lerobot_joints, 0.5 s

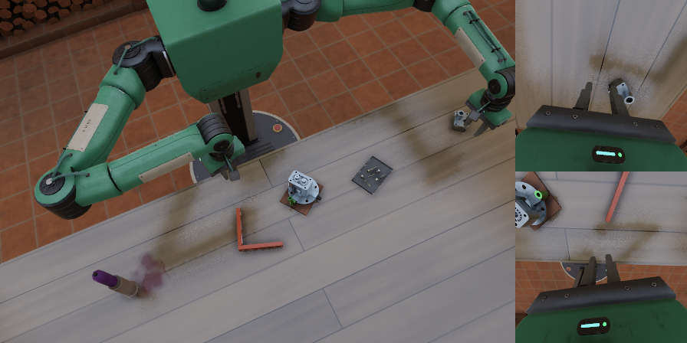R joints 92 41 -88 133 -86 92 -100, 394 -128 146, 0 0 -100, 21 -98 0, 18. L joints 69 79 -72 85 86 -87 -79, 536 620 69, 0 0 -100, -100 -8 0, 34. Torso joints 532. Camera 897 -158 1062, -45 10 -88, 39 92 -9
{"right_j1.pos": 91.9, "right_j2.pos": 41.4, "right_j3.pos": -87.6, "right_j4.pos": 133.2, "right_j5.pos": -86.5, "right_j6.pos": 91.7, "right_j7.pos": -100.4, "right_grip.pos": 16, "left_j1.pos": 69.1, "left_j2.pos": 78.6, "left_j3.pos": -72.4, "left_j4.pos": 85.1, "left_j5.pos": 86.4, "left_j6.pos": -86.8, "left_j7.pos": -79.4, "left_grip.pos": 31, "t1.pos": 531.8}

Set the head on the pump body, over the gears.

{"right_j1.pos": 91.8, "right_j2.pos": 41.4, "right_j3.pos": -87.6, "right_j4.pos": 133.2, "right_j5.pos": -86.5, "right_j6.pos": 91.8, "right_j7.pos": -100.3, "right_grip.pos": 16, "left_j1.pos": 69.8, "left_j2.pos": 79.7, "left_j3.pos": -71.6, "left_j4.pos": 86.4, "left_j5.pos": 86.8, "left_j6.pos": -88.3, "left_j7.pos": -79.3, "left_grip.pos": 31, "t1.pos": 531.8}
